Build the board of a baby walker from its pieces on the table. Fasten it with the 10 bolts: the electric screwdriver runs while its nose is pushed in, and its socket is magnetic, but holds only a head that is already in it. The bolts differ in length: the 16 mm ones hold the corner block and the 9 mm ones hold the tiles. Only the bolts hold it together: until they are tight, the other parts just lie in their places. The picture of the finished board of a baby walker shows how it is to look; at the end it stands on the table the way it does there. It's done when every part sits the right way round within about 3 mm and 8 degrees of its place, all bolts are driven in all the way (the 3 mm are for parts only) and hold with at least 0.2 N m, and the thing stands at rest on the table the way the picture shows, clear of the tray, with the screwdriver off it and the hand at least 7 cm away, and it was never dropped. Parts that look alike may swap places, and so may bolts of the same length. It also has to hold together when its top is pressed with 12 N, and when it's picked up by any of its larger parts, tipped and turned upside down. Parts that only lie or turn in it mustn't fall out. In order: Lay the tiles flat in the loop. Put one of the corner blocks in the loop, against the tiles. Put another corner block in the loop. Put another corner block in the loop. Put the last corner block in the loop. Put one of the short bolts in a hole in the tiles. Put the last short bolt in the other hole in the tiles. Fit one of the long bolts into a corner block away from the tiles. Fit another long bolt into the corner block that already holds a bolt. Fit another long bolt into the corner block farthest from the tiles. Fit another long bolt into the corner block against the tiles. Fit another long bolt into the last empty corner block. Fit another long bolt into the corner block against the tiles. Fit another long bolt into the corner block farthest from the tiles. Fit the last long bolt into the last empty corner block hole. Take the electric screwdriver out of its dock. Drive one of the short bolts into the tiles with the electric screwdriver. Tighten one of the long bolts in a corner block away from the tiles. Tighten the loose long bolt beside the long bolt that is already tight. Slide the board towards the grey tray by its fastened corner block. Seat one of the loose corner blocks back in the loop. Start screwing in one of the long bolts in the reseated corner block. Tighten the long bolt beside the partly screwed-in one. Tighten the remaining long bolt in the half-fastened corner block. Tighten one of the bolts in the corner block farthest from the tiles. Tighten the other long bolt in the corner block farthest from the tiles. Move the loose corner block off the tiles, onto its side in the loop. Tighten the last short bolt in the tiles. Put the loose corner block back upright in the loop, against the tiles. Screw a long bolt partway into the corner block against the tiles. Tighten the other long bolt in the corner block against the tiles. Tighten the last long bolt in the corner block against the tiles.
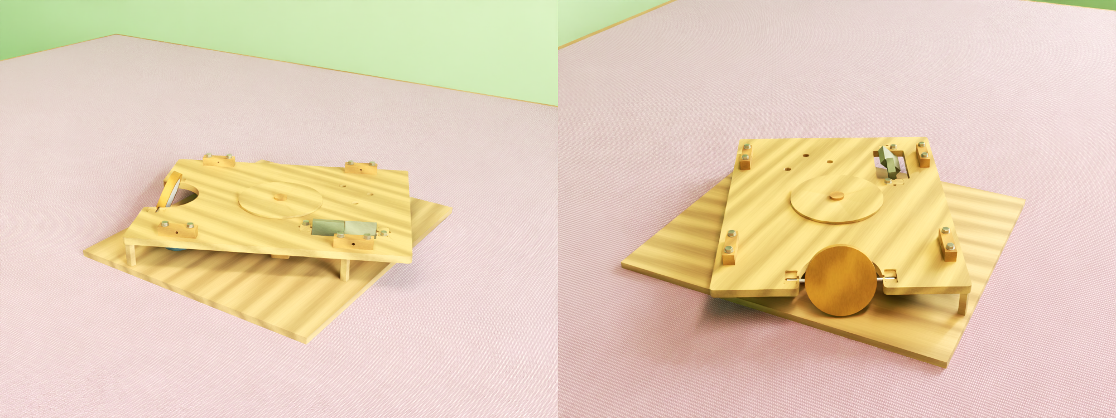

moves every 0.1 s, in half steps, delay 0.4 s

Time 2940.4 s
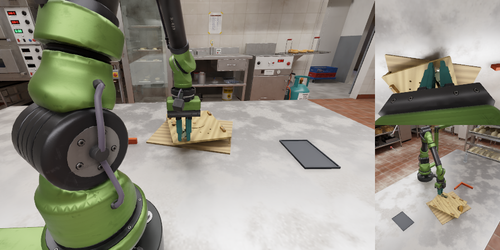C526 R491573368499600500400499493019e479457317

hold
hold
hold
R500500500500500500503
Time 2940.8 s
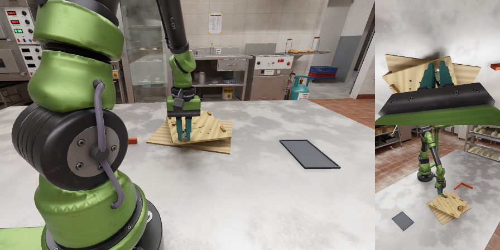C526 R491572368499600500400499493016e479457317

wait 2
R500500500500500500494
R500500500500500500494
hold
R500500500500500500496
R500500500500500500497
R500500500500500500497
hold
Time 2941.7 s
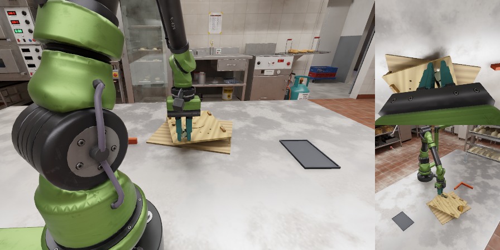C526 R491572368499600500400499493013e479457317

R500500500500500500497
hold
hold
hold
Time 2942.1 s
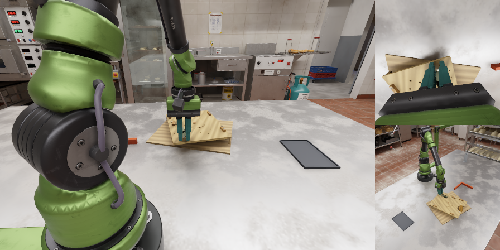C526 R491572368499600500400499493009e479457317

R500500500
R500500500500500500497
hold
hold
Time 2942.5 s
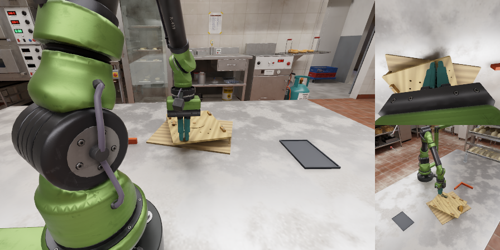C526 R491572368499600500400499492006e479457317

R500500500500500500504
hold
hold
R500502500
hold
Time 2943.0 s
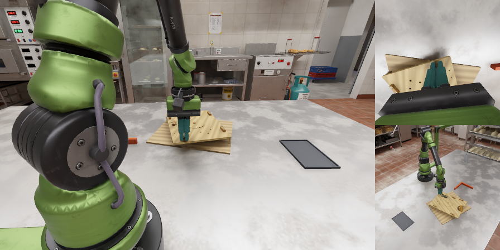C526 R491572368499600500400499492005e479457317

R499504499500506500500
R499504499499514499500
R496504499499522499500
R496504499499528501500
R496504499499530501500
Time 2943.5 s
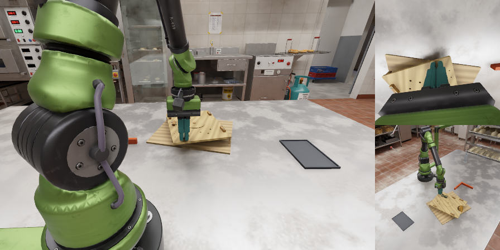C526 R491572368499600500400499493005e479457317

R497504500499532501500
R497502500500532500500
R499502499500532500500
R500502500500532500500
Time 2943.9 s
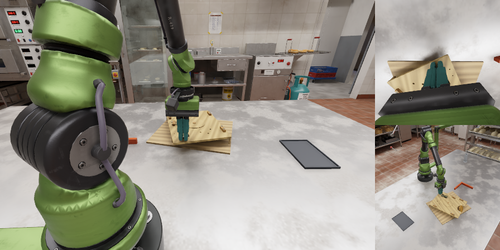C526 R491572368500600500400500510005e478457317

R500502500499532501500
R499502501500532500500
R499502499499532499500
R500502500499532499500
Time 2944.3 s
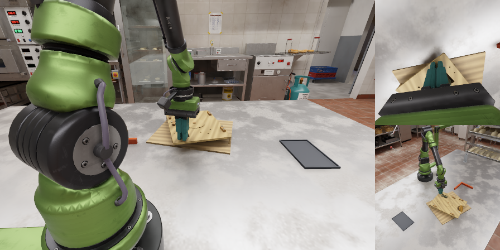C526 R490572368500600500405500532005e477457318

R500502500500532500500
R499502499500532500500
R499502499500532500500
R499502499499532499500
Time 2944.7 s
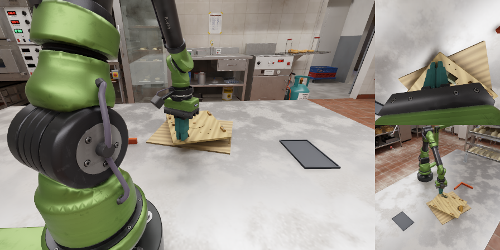C526 R490572368500600500415500553005e476457318

R499502499497532500500
R499502499499532501500
R499502501500532500500
R499500501499532499500
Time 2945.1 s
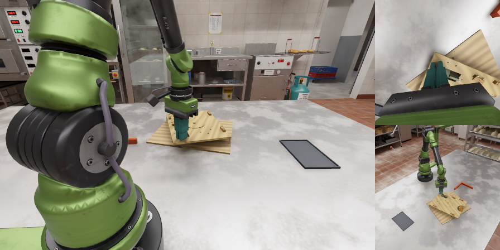C526 R489572368500600501430499571005e475457318

R499500501499532501500
R499502501500532500500
R500502500500530500500
R500502500500524500500
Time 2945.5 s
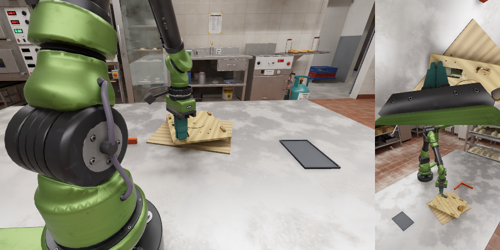C526 R489572369500600500448500586005e473457319

R500502500500518500500
R500502500499510499500
hold
R501502499
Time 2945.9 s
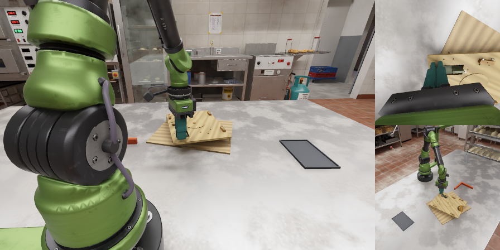C526 R489572369499600500469499595005e472457320

hold
hold
R501502499499500501515
R501502499499500501509
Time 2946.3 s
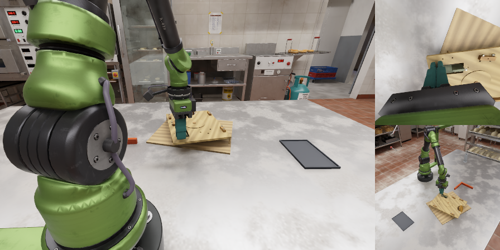C526 R489572369500600500475500597005e472457320

R501502499500500500500
hold
hold
hold
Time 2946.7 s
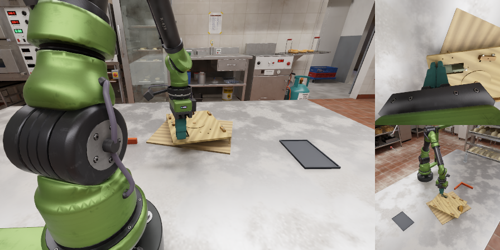C526 R489572369499600500475500597005e472457320

R500500500500498500500
R499498499500490500500
R499498499500482500500
R500498500500472500500
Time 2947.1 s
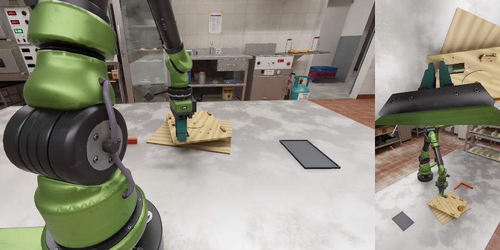C526 R489573369500600500475500597014e472457320

R500500500500464500500
R501502499500462500500
R503502497500462500500
R501500496500462500500
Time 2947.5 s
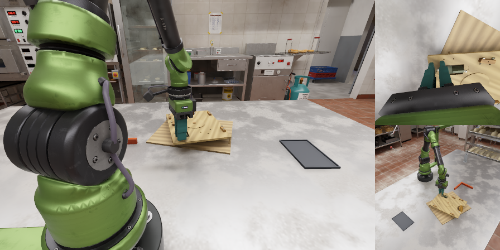C526 R489572369500600500467500594014e472457320

R503500497500462500500
R501500499500464500500
R501500499500464500500
R503498497500462500500
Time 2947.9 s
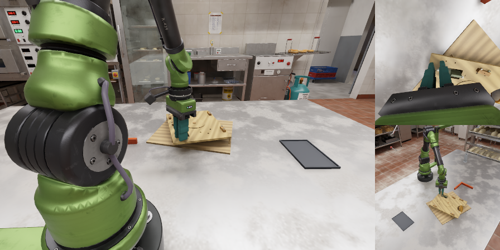C526 R489573369500600500442500581014e473457319

R503500497500462500500
R504500498500462500500
R503500500500462500500
R503500500500464500500
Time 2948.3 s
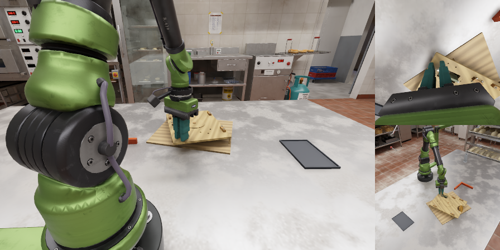C526 R490573368500600500422500562014e475457319

R504500498500464500500
R504500498500462500500
R504500498500462500500
R504500498500464500500
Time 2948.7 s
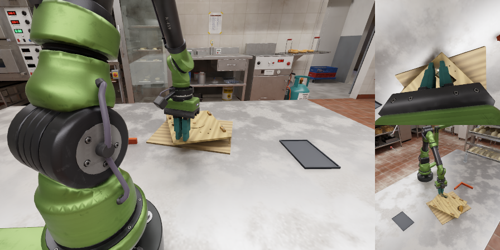C526 R490572368500600500409500541014e476457318

R501500499500466500500
R501500499500472500500
R501500499500480500500
hold
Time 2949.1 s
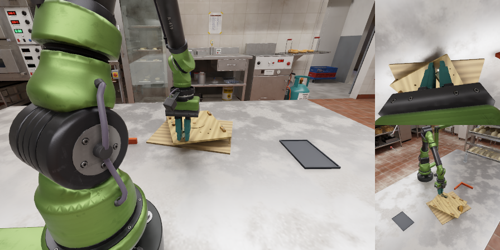C526 R491572367500600500401500511014e477457318

R500500500500498500500
hold
hold
hold
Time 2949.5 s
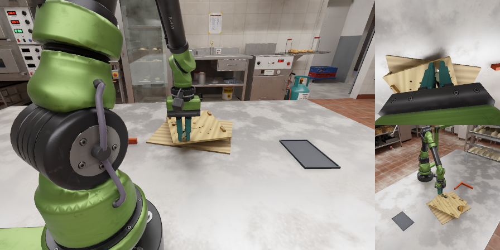C526 R491572367500600500400500492014e478457317

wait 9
R501500501
hold
hold
hold
hold
hold
hold
R499500501
hold
hold
hold
hold
hold
hold
R500500500500500500495
hold
hold
R500500500500500500504
R500500500500500500504
R501500501500500500504
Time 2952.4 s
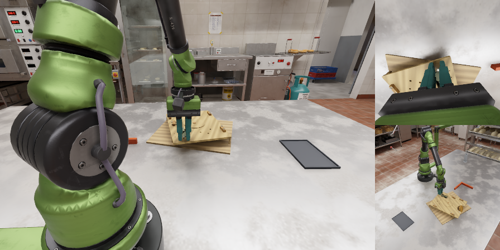C526 R491572368500600500400500492014e478457317

R501500501500500500504
hold
R501500501501500499504
hold
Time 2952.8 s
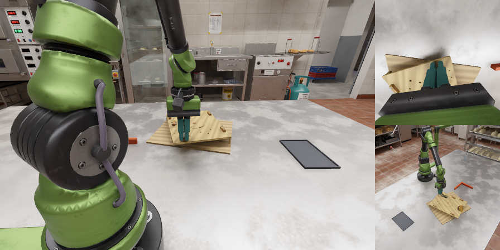C526 R491572368500600500400500492006e478457317

hold
R501500501500500500500
hold
R500500500
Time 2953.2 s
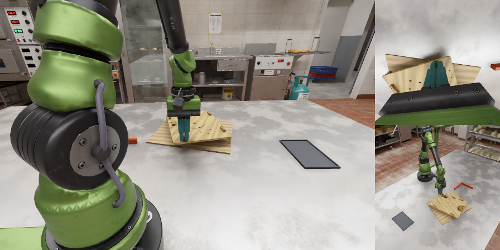C526 R491572368500600500400499492005e478457317

R500502500
R499502501500506500500
R499504501500514500500
R497502500500522500500
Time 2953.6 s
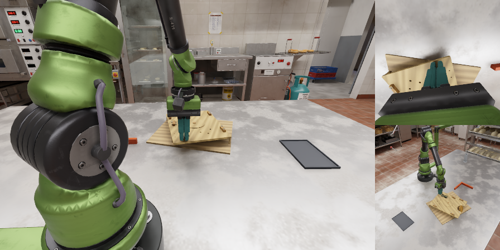C526 R491572368499600499400499492005e478457317

R496502502501528499500
R496502502500532500500
R497504500500532500500
R497504500501532501500
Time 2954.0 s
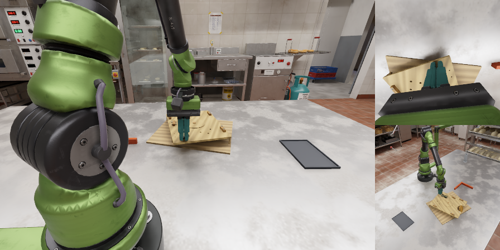C526 R491572368499600499400499497005e478457318

R499504501500532500500
R497504503500532500500
R497504503500530500500
R497504503500530500500
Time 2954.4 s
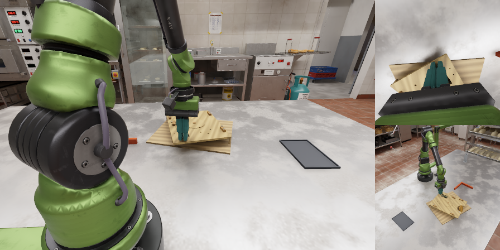C526 R491572368500600500402500519005e477457318

R497504503500532500500
R496504504501532501500
R496502504501532501500e503502503
R496502504500532500500
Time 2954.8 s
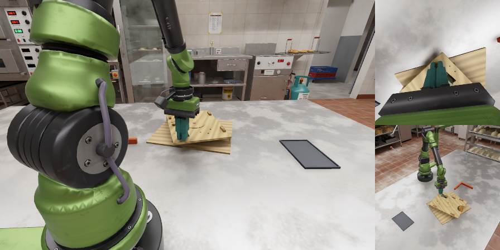C526 R490572368500600500409500541005e475457318

R497502506500532500500
R497502506501530501500
R497502506503530500500
R497502506501532499500
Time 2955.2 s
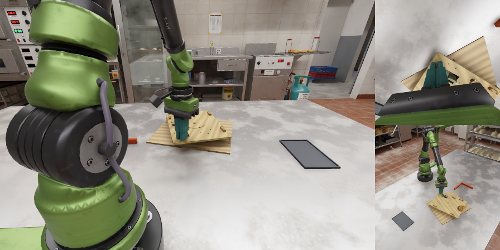C526 R490572368500600499421500561005e475457319

R497504506501532499500
R497504506501532501500
R499504504501530501500
R499504504501530501500
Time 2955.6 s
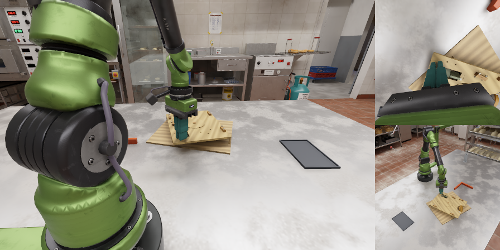C526 R489572368500600499437500577005e474457319

R499504504503530500500
R499504504500526500500
R499504504500518500500
R500504503
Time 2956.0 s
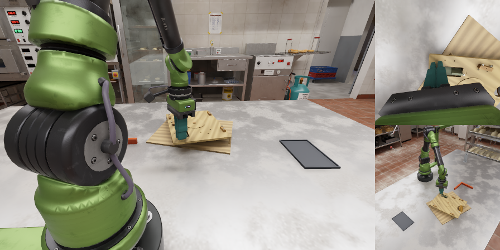C526 R489572369500600499454501589005e473457320

hold
hold
hold
hold
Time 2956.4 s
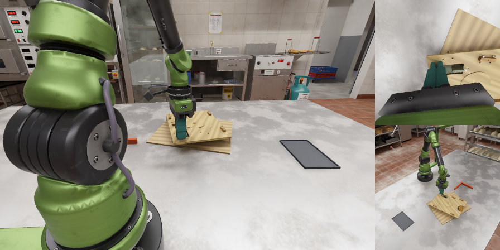C526 R489572369500600499474501597005e472457321

R500504503501500501515
R500504503501500501509
hold
R500504503501500499500
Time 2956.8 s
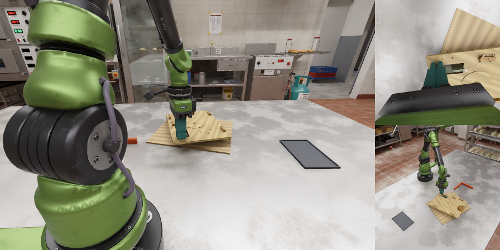C526 R489572369500600499475501597005e472457320

hold
hold
R500498500500498500500
R501496499500490500500
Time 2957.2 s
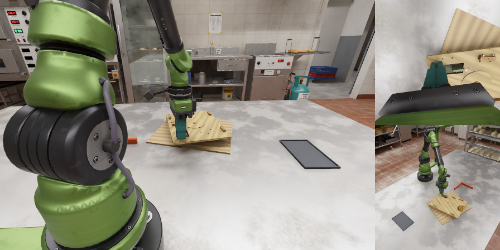C526 R489572369499600500475500597007e472457320

R501496499500482500500
R501498496500472500500
R500500497500466500500
R501500499500462500500
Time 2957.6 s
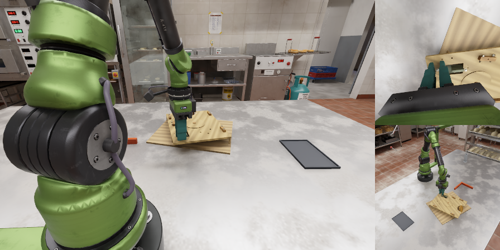C526 R489573370500600500475500597014e472458321

R503500497500462500500
R501500496500462500500
R500500497500462500500
R501500499500464500500
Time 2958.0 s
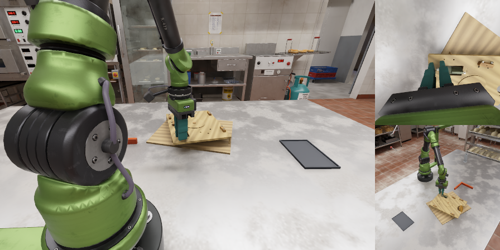C526 R489572369500600500457500590014e473457320

R503500497500464500500
R503500497500462500500
R501500499500462500500
R504500498500462500500
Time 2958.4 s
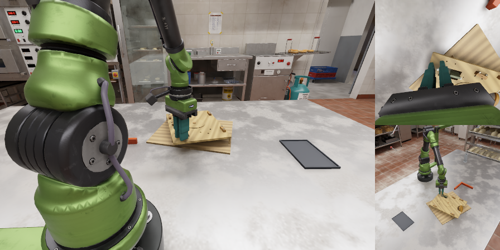C526 R489572369500600500433500575014e474457319

R504502498500462500500
R504502498500464500500
R504500498500464500500
R503500500500462500500
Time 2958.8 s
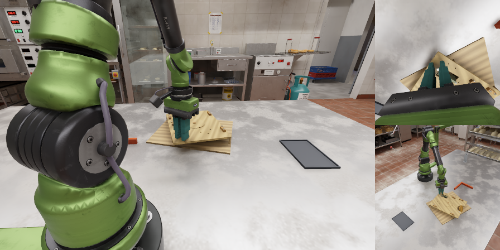C526 R490572368500600500415500553014e475457318

R503500500500462500500
R503500500500464500500
R503498500500466500500
R503498500500472500500
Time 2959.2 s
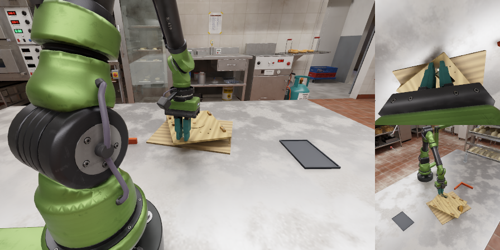C526 R491572368500600500404500528014e476457318

R501500499500480500500
R500500500
hold
hold
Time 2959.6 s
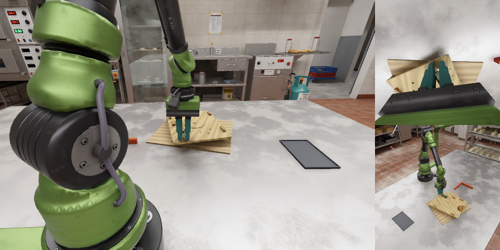C526 R491572368500600500400500501014e478457318

hold
hold
hold
hold
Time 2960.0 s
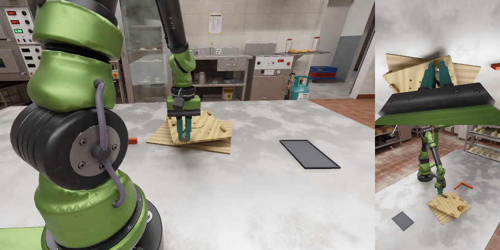C526 R491572368500600500400500493014e478457317

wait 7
R499502499
R498502496
hold
R500500500
hold
hold
hold
hold
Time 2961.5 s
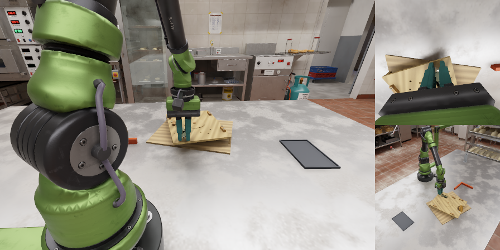C526 R491573367500600500400500493014e478457317

hold
hold
hold
hold
hold
hold
hold
R500498500
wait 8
R500502500
hold
hold
hold
hold
